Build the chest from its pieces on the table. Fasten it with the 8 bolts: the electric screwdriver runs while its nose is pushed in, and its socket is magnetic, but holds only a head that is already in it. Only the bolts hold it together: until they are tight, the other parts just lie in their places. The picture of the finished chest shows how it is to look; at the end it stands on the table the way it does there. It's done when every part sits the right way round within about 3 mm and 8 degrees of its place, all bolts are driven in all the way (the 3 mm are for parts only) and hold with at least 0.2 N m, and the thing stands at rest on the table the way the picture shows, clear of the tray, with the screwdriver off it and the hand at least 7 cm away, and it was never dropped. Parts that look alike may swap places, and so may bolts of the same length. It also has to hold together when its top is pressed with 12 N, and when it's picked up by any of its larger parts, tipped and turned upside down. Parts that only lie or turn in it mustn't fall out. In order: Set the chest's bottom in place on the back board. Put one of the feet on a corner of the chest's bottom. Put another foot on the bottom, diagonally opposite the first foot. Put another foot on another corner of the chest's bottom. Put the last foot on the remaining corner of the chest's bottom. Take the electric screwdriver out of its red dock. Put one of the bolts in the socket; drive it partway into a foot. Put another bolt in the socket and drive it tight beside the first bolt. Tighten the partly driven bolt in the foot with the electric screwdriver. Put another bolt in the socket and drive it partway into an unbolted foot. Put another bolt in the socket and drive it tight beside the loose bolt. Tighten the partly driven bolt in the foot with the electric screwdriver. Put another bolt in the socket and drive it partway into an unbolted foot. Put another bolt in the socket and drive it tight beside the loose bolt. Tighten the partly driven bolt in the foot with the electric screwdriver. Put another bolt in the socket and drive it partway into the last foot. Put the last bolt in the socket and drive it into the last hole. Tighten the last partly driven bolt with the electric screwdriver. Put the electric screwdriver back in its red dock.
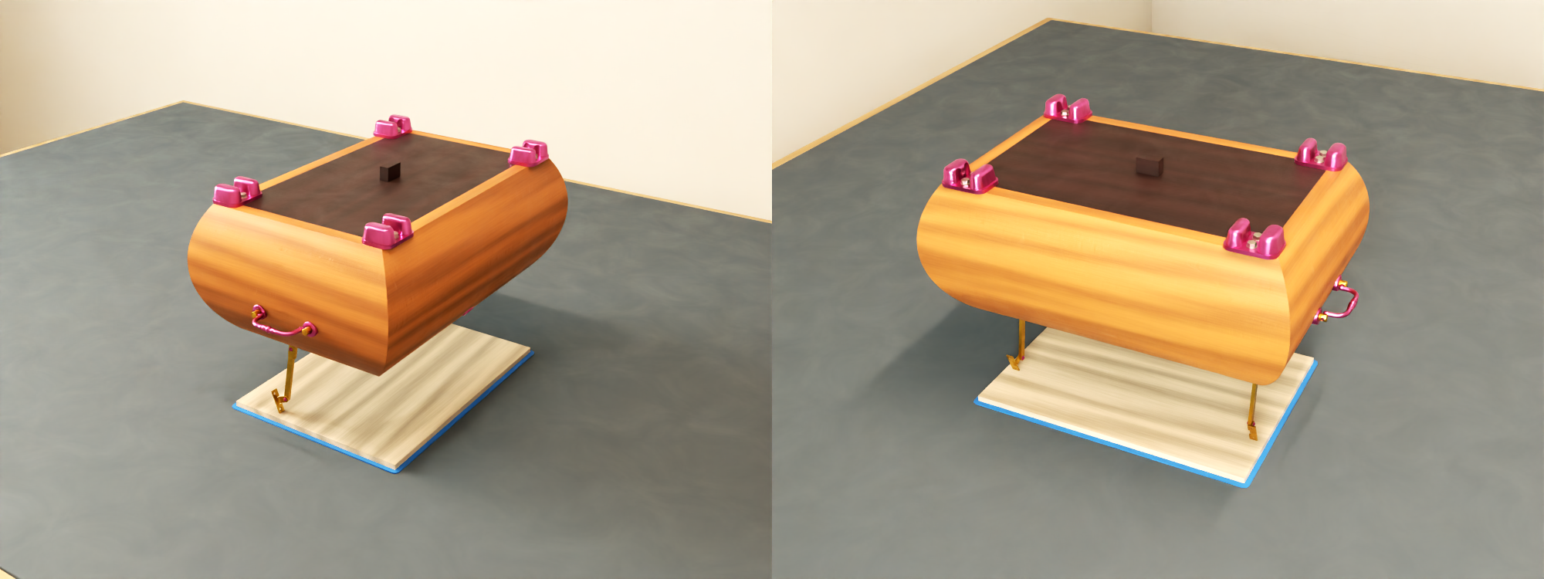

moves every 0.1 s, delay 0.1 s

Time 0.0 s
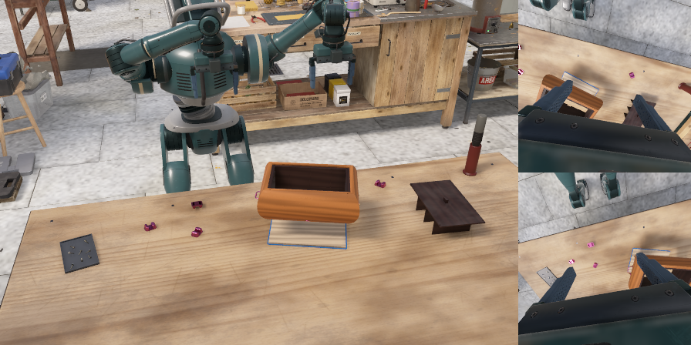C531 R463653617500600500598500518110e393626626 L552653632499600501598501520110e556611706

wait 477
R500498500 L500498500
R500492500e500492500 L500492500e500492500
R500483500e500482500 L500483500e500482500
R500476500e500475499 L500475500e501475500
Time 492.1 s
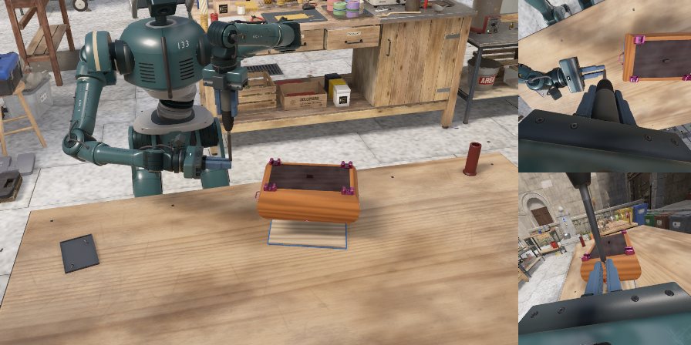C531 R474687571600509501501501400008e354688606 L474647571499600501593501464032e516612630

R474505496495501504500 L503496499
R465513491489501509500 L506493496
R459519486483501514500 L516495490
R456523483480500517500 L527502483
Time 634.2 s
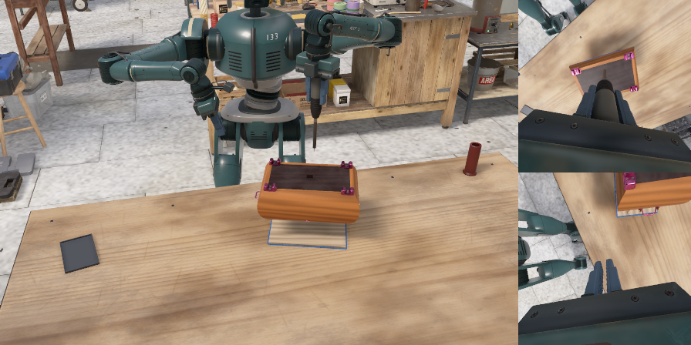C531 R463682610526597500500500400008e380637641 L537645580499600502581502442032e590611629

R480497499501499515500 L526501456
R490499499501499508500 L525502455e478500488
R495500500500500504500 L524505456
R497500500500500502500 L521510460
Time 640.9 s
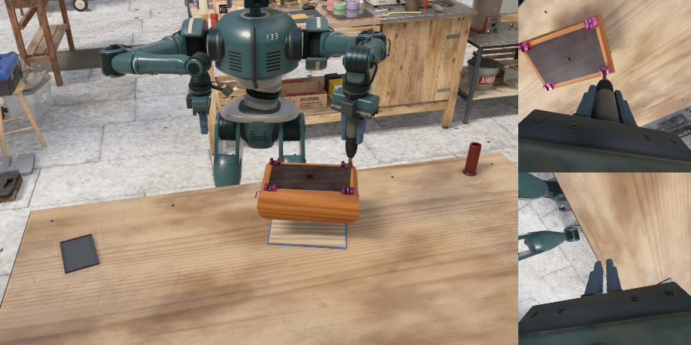C531 R452681609500600500500500400008e383632639 L556658549500600501581501442032e578619619

hold
hold
hold
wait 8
L499500501
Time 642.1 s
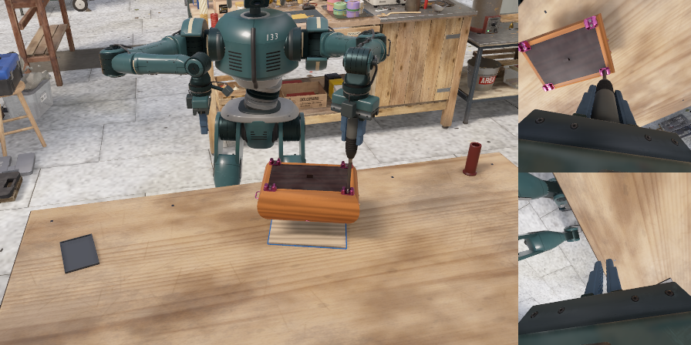C531 R452681609500600500500500400008e383632639 L556658549500600501581501442032e578619619

hold
L500500500
hold
L500500500
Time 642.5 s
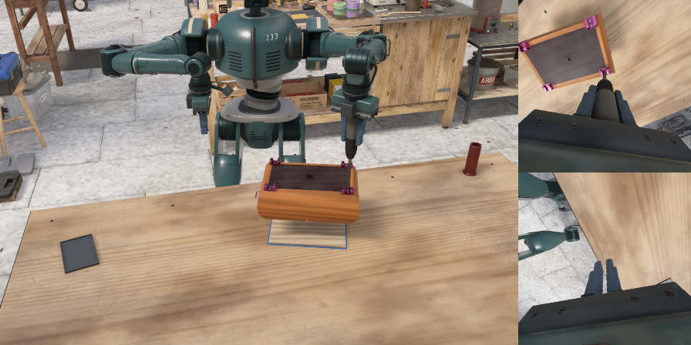C531 R452681609500600500500500400008e383632639 L556659549500600501581501442032e578619619

hold
L500499501
L500499502
hold
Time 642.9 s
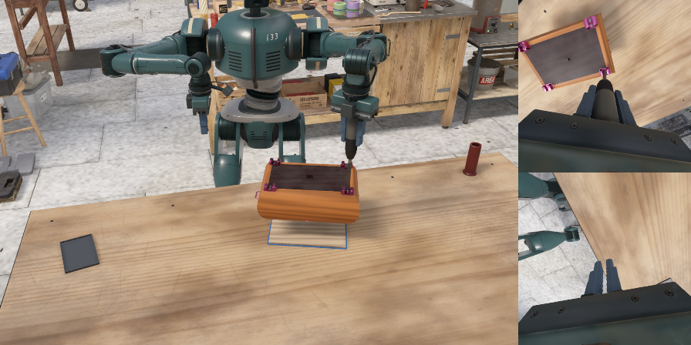C531 R452681609500600500500500400008e383632639 L556659549500600501581501442032e578620619

L499499501501500500500
L499499500
L499500499
hold
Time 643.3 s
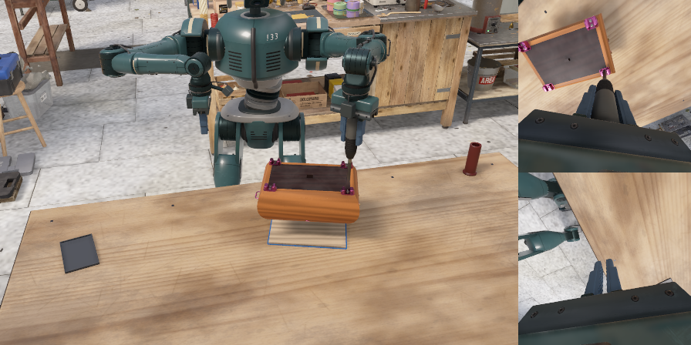C531 R452681609500600500500500400008e383632639 L556659549500600502581501442032e578620619

L500500499
L501499500
L502499500
L502499501
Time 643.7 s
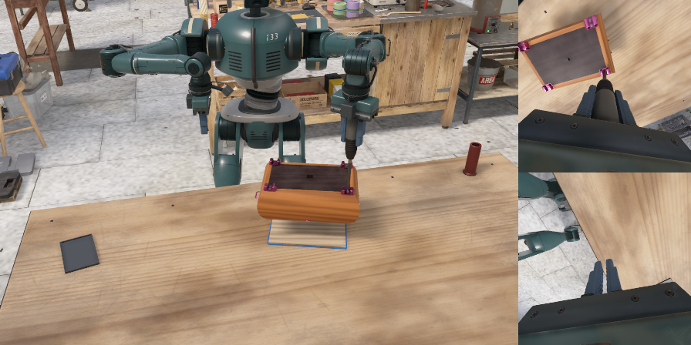C531 R452681609500600500500500400008e383632639 L556659549500600502581501442032e577620619

hold
hold
L500500501
hold
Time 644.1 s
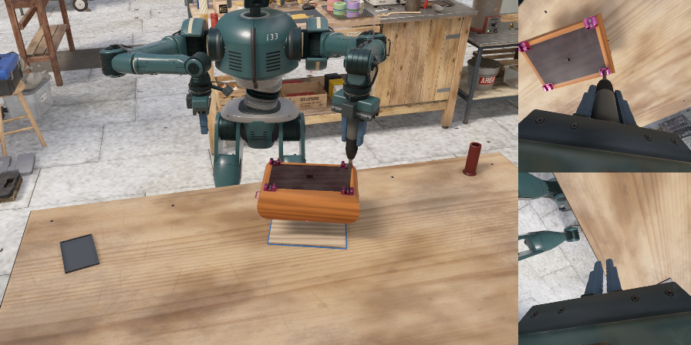C531 R452681609500600500500500400008e383632639 L556659549499600502581502442032e578620619

hold
hold
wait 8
L500501501
L500503501
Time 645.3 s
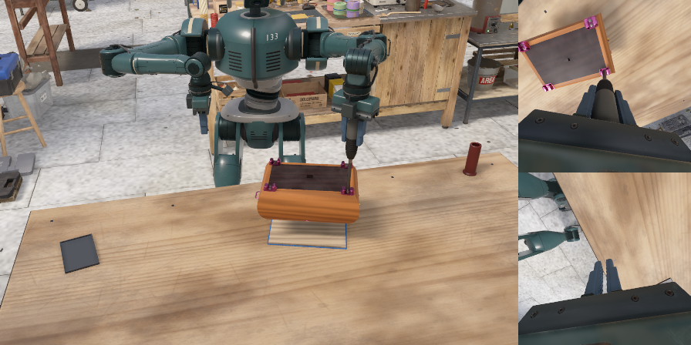C531 R452681609500600500500500400008e383632639 L556659549499600501581502442032e578620619

L501505501
L501506500
L501506500
L501506501
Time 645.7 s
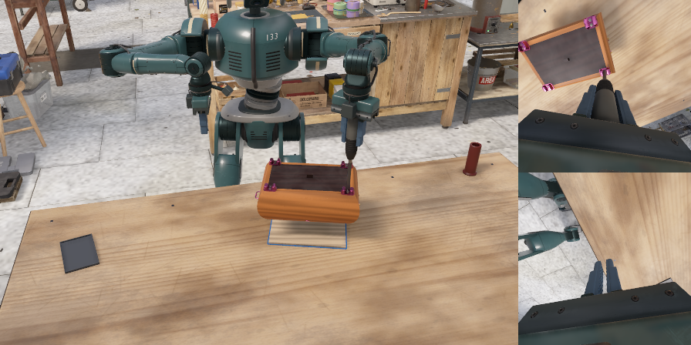C531 R452681610500600500500500400008e383632639 L556659549499600501581501442032e579620620

L501506501
L501506501
L501507500
R500500499
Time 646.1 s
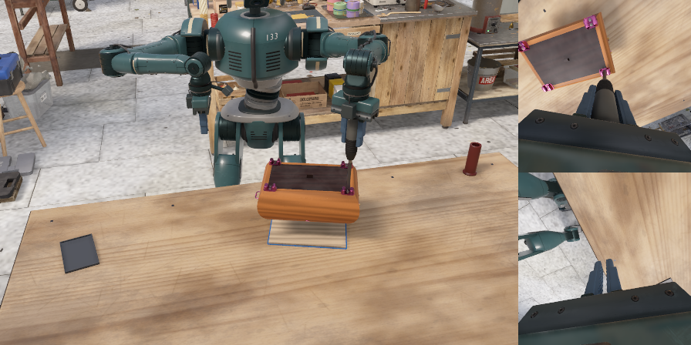C531 R452681610500600500500500400008e383632639 L556660549499600501581501442032e579620620

L501507500
L501507500
L502507500
hold
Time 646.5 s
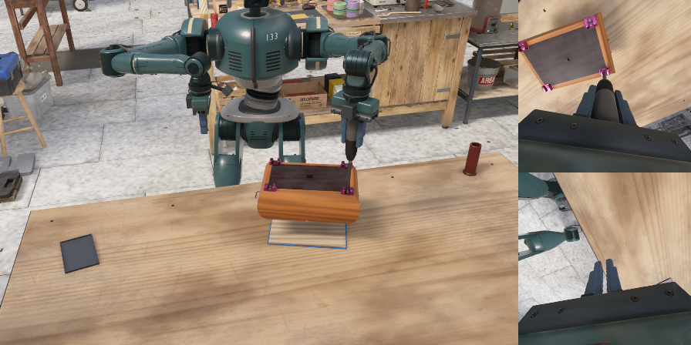C531 R452681610500600500500500400008e383632639 L556660549499600501581501442032e579620620

L501508500
hold
hold
hold
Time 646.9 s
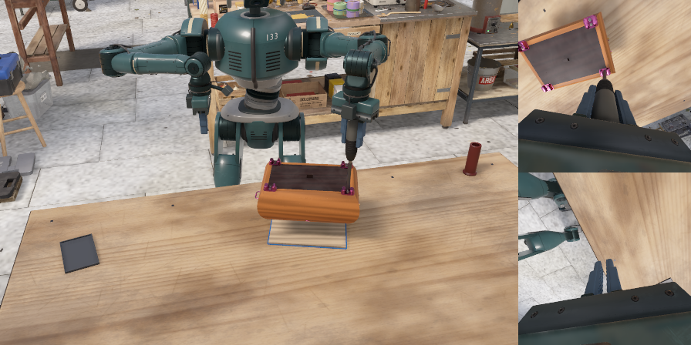C531 R452680610500600500500500400008e383632639 L556660549499600501582501442032e579621620

hold
hold
hold
Le498533493
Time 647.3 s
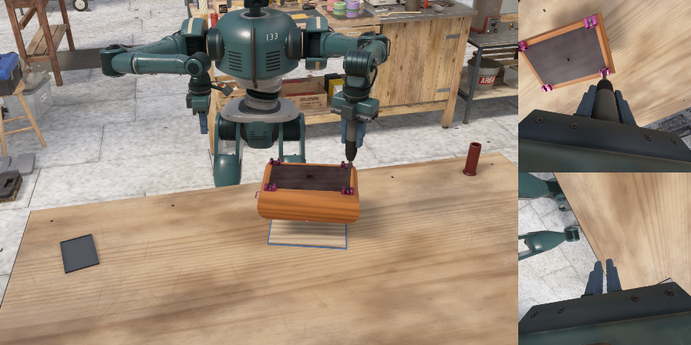C531 R452680610500600500500500400008e383632639 L556660549499600501582501442032e579621620

hold
hold
L503508500
hold
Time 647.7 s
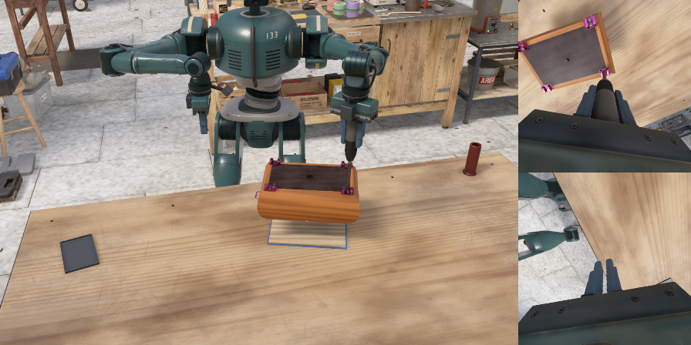C531 R452681609500600500500500400008e383631639 L556661549499600501581501442032e579628618

hold
hold
hold
hold
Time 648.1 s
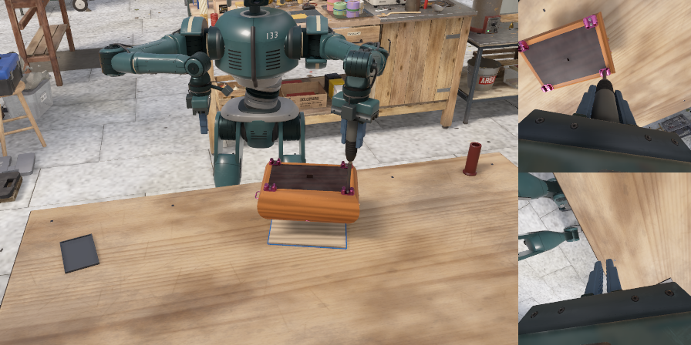C531 R452681610500600500500500400008e383632639 L556661549499600501582501442032e579628618

hold
L501508500
hold
hold
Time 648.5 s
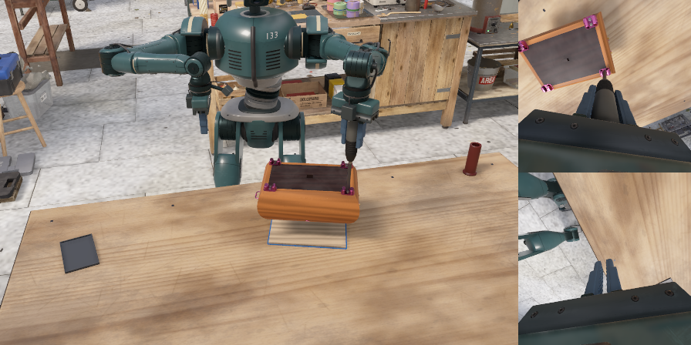C531 R452680610500600500500500400008e383631639 L556661549499600501582501442032e579628618

hold
hold
hold
hold
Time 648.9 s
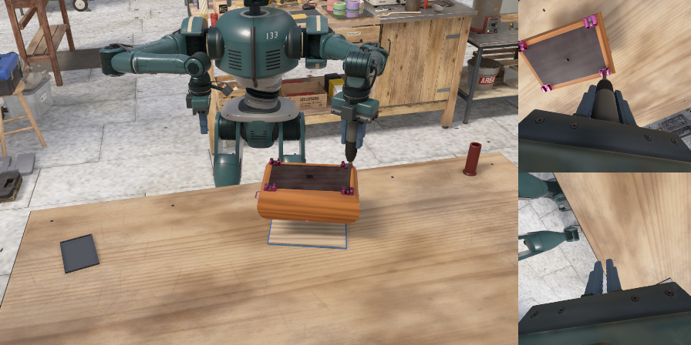C531 R452680610500600500500500400008e383631639 L556661549499600501582501442032e579628618

hold
L502508500
hold
hold
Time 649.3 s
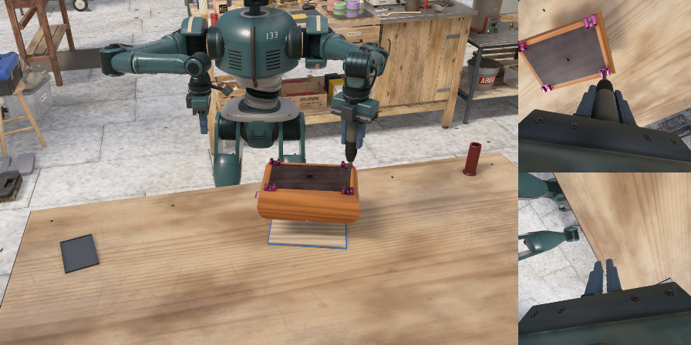C531 R452680610500600500500500400008e383631639 L556661549499600501581501442032e579629618

hold
hold
hold
hold
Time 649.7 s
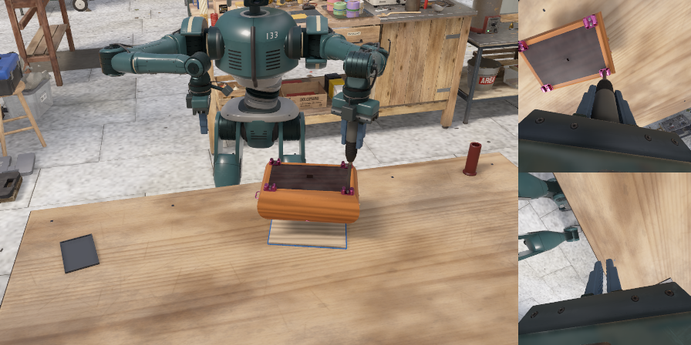C531 R452680610500600500500500400008e383631639 L556661549499600501581501442032e579629618

L501508500
hold
hold
hold
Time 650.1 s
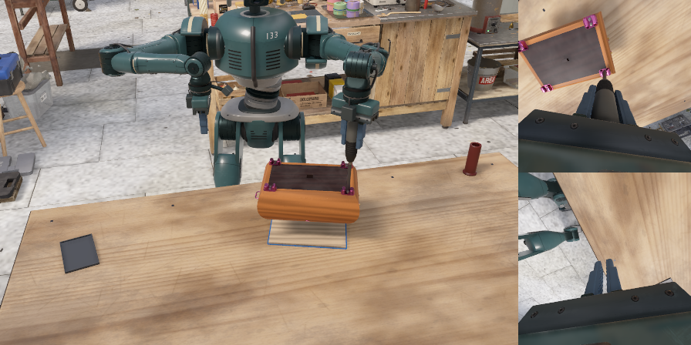C531 R452680610500600500500500400008e383631639 L556661549499600501582501442032e579629618

hold
hold
hold
hold
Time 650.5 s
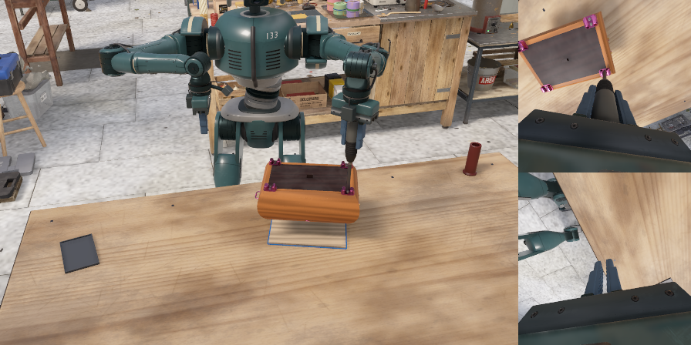C531 R452680610500600500500500400008e383631639 L556661549499600501582501443032e579629618

hold
hold
hold
hold
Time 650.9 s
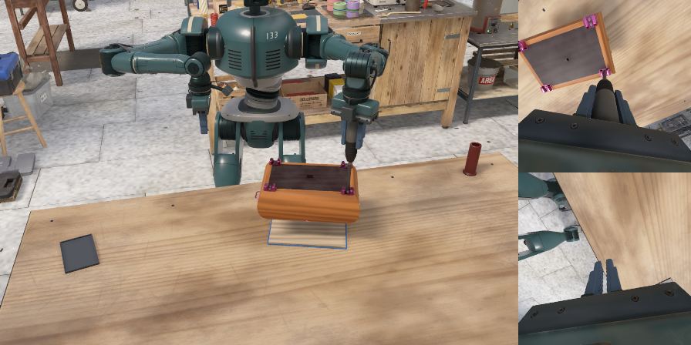C531 R452680610500600500500500400008e383631639 L556661549499600501582501442032e579629618

hold
hold
hold
hold
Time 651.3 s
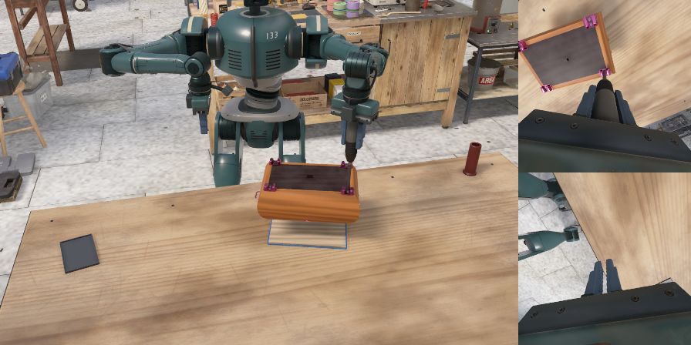C531 R452680610500600500500500400008e383631639 L556661549499600501582501442032e579629618

hold
hold
hold
L501502500
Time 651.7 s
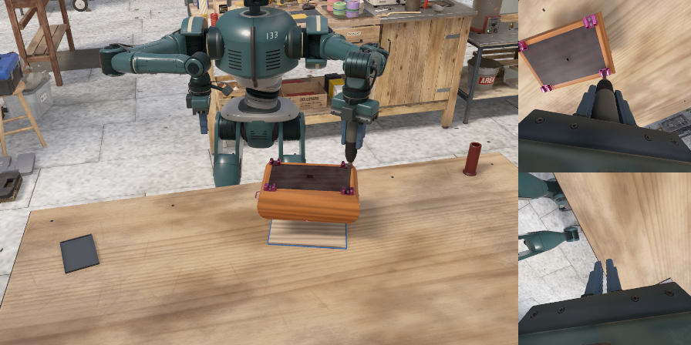C531 R452680610500600500500500400008e383631639 L556661549499600501582501442032e579629618

L501496499
L500490497
L499486495
L498488494
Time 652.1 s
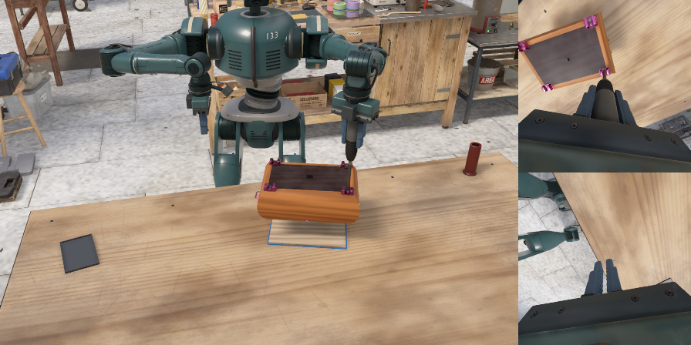C531 R452681609500600500500500400008e383632639 L556660549499600502581502442032e577628617

L498499495
L500504496
L500502498
hold
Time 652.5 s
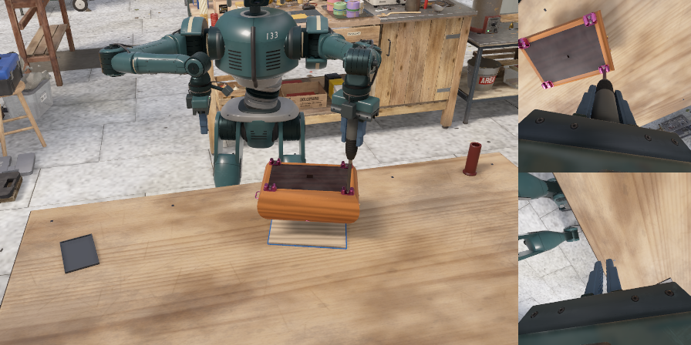C531 R452680609500600500500500400008e383631639 L556658546500600502581502442032e573626616

hold
hold
hold
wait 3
L500501500
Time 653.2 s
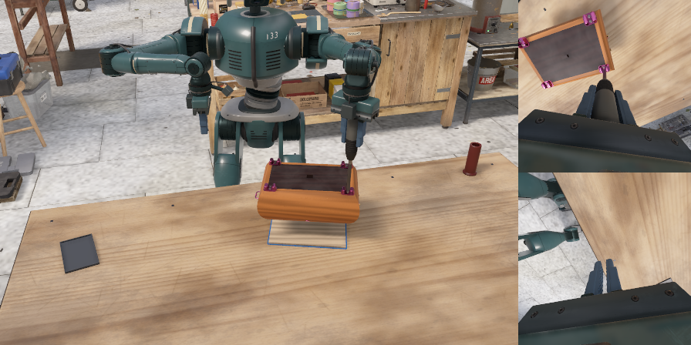C531 R452681609500600500500500400008e383631639 L555658546499600502581502442032e573626616

L500503500
L500505501
L501506501
L501508501
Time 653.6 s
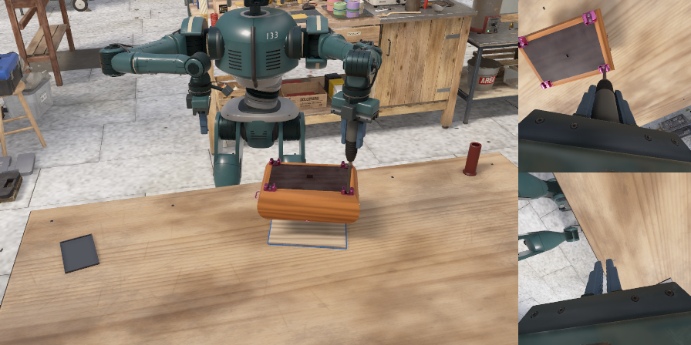C531 R452680609500600500500500400008e383631639 L555659546499600501582501442032e573626616

hold
L501506500
L501506500
hold
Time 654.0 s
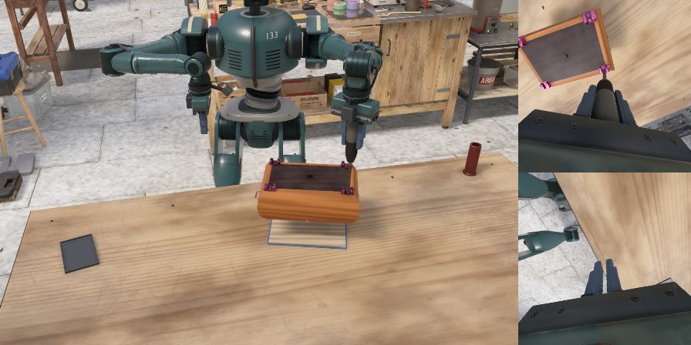C531 R452681610500600500500500400008e383631639 L556660546499600501582501442032e574627616

L501507500
hold
L501506501
hold
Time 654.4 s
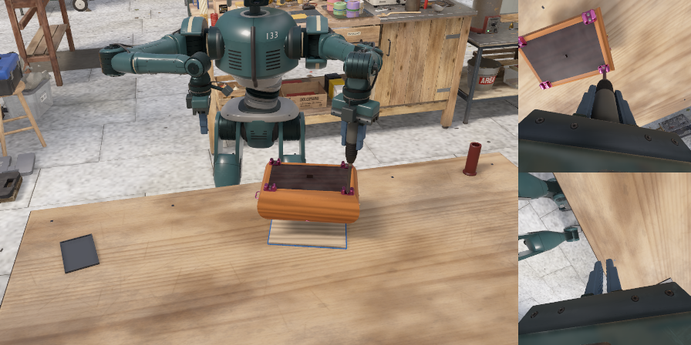C531 R452681610500600500500500400008e383632639 L556661546499600501582501442032e574627616

L501506500
hold
hold
hold
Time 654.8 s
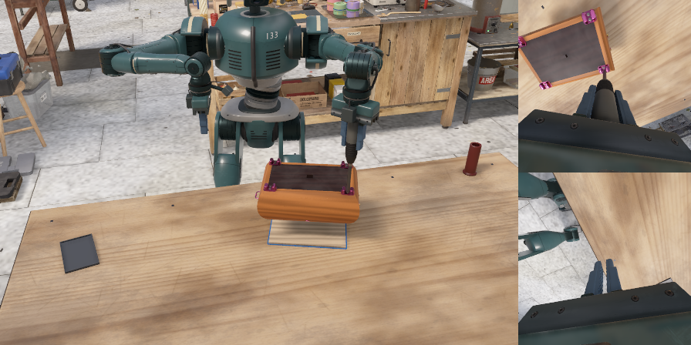C531 R452680610500600500500500400008e383631639 L556661546499600501582501442032e575627616

Le495519496
Re500500500 L501507500
L501509500e498512499
Re500503500
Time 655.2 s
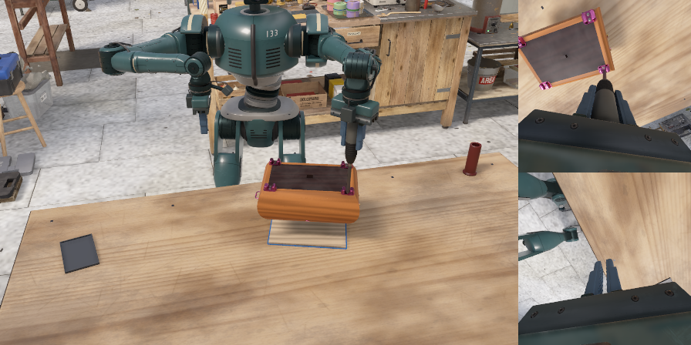C531 R452681610500600500500500400008e383631639 L556661546499600501581501442032e573631615

L501506500
hold
L501507500
hold
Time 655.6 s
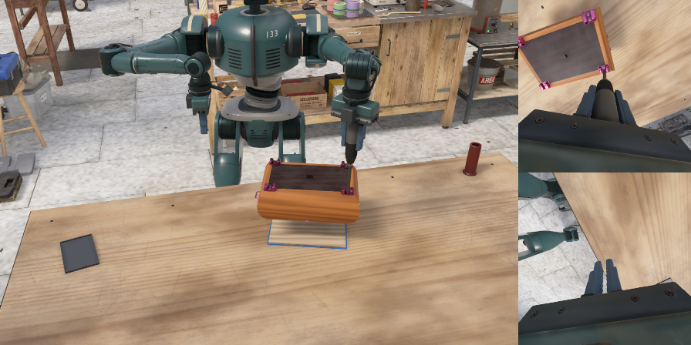C531 R452680609500600500500500400008e383631639 L556661546499600501581501442032e573632615

hold
L501507500
hold
L501508500
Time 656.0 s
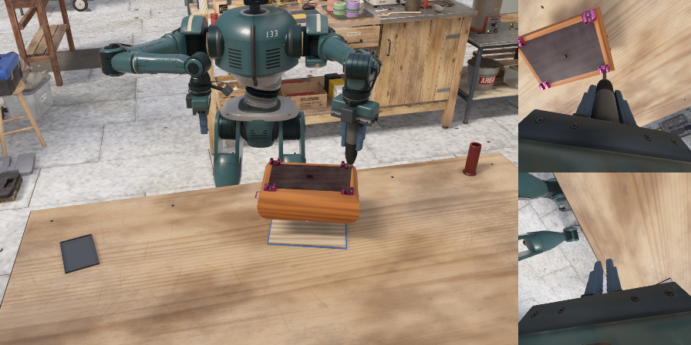C531 R452680609500600500500500400008e383631639 L556661546499600501581501442032e573632615

hold
hold
hold
hold
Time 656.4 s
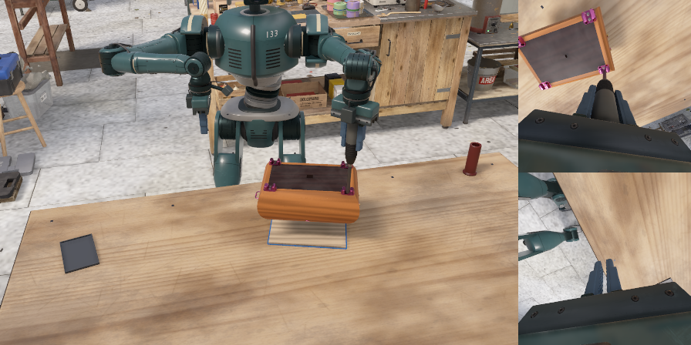C531 R452680610500600500500500400008e383631639 L556661546499600501581501442032e573632615

hold
hold
L501508500
hold
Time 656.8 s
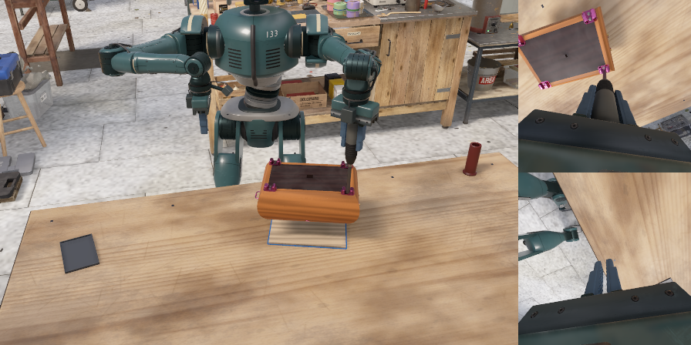C531 R452680610500600500500500400008e383631639 L556661546499600501582501443032e573632615

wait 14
L501507500
L501502500
L501496500
L502487501
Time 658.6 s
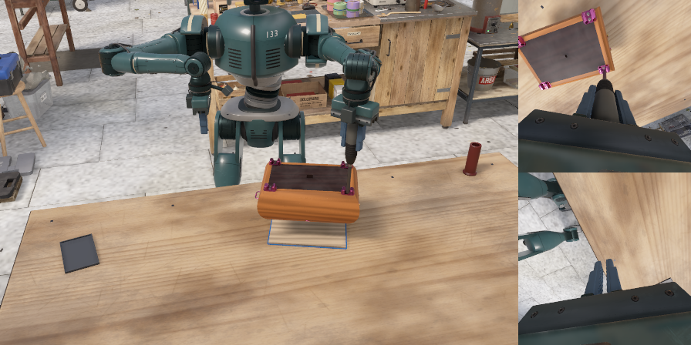C531 R452681609500600500500500400008e383631639 L556661546499600501581501442032e573632615

L505481504
L520481516e523495508
L535493527e549503519
Re500502500 L544503532500500500500e559503528
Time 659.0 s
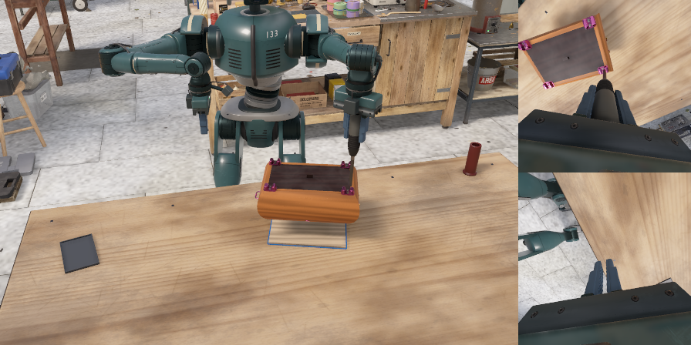C531 R452680609500600500500500400008e383631639 L559655549500600502581501442032e576629616

L543507533e554499532
L541506534e549496535
L540504534e543495537
L542508535
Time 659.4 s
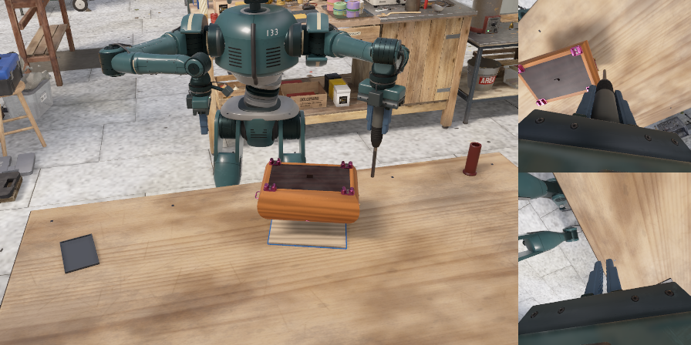C531 R452680609500600500500500400008e383631639 L577657562500600501581501442032e599629629

L544509534
L543506532
L543507532
L543507533
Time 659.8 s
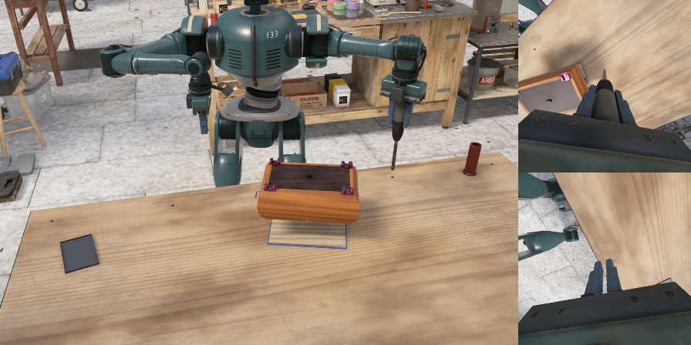C531 R452680609500600500500500400008e383632639 L595660577500600501581501442032e613631645

L543507533
L542505533
L541504533
L542504533
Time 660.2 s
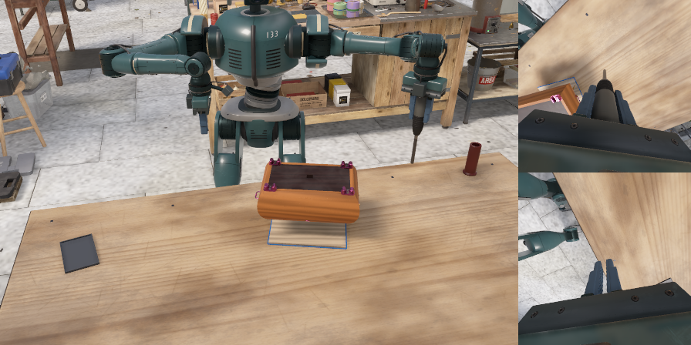C531 R452681609500600500500500400008e383632639 L613664591500600501581501442032e622634661

L543505532
L543506532
L542506533
L541506534
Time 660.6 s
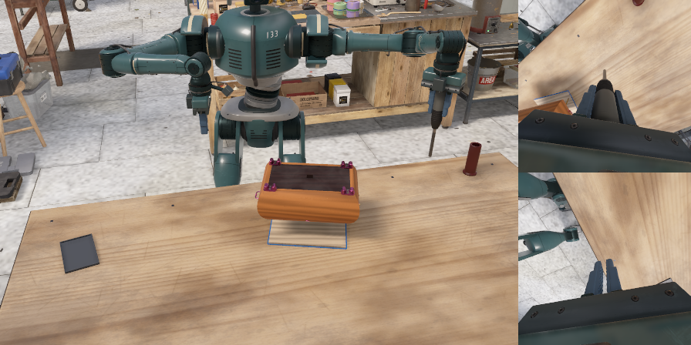C531 R452681609500600500500500400008e383632639 L631666604500600502581501442032e626634676

L541506535
L542505534
L542504533
L541504532
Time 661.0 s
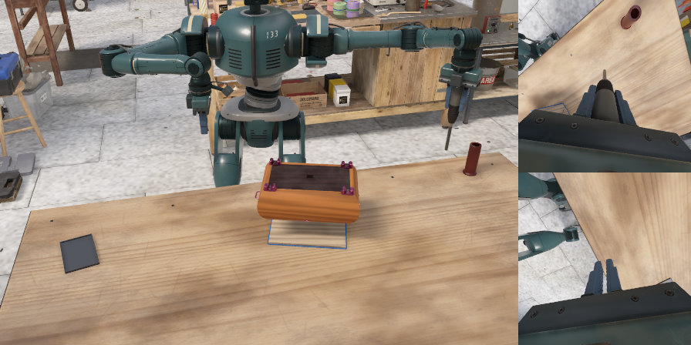C531 R452681609500600500500500400008e383632639 L648669619499600502581501442032e627634688

L541504532
L542505532
L542506532e500502506
Re500496500 L540506531
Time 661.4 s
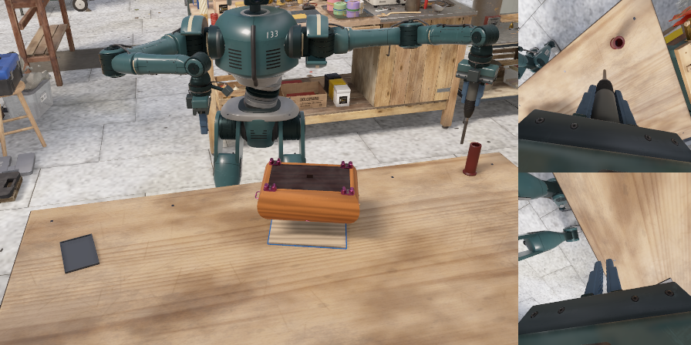C531 R452681609500600500500500400008e383632639 L666671633499600502581501442032e627633695

L536505529e500501500
L525506520
L513507510
L506504503
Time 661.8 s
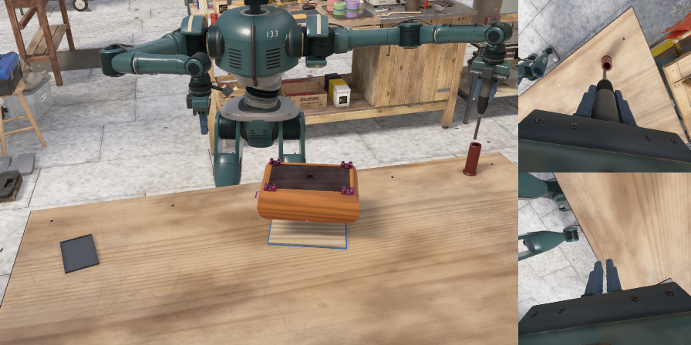C531 R452681609500600500500500400008e383632639 L680674645499600501582502442032e627634695

L503503501
hold
L500500500
L500499500
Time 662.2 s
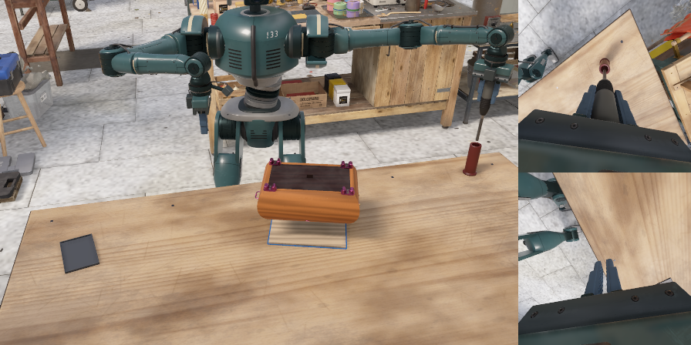C531 R452680609500600500500500400008e383632639 L682676646500600502581501442032e627634694

hold
hold
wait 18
L500504500
L499511501
